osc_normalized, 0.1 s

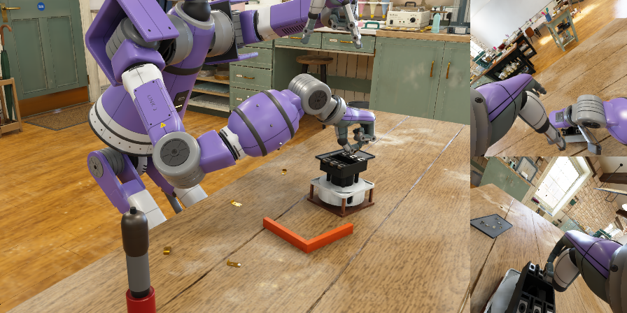R 540 49 881, 19 25 -95, 39 87 31, 0, tips 18 41 105, 19 54 107, 7 45 63, -10 43 56. L 484 -25 1132, 0 0 -100, -100 0 0, 72, tips 15 12 123, 15 -105 124, 6 -44 74, -10 -40 66. Base. Camera 888 -944 1254, -54 77 -36, 82 57 0

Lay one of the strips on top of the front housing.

[-0.005, -0.004, -0.006, 0.000, 0.000, 0.000, 1.00, 0.000, 0.000, 0.000, 0.000, 0.000, 0.000, 0.000, 0.000, 0.000, 0.000, 0.000, 0.000, 0.000, 0.000, 0.000, 0.000, 0.000, 0.000, -0.49, 0.000, 0.000, 0.000, 0.000, 0.000, 0.000, 0.000, 0.000, 0.000, 0.000, 0.000, 0.000, 0.000, 0.000, 0.000]
